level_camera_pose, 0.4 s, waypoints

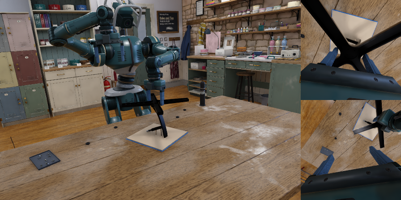R -198 75 1023, 1 100 0, 100 -1 0, 110. L 8 317 1069, 0 100 -1, 78 0 -63, 76. Base. Camera 515, -2 27 96, 100 6 0
R450519506501600500600499500110 L502579517500600499578500437076 B500500500

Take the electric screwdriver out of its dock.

L502577517500600500577500437080
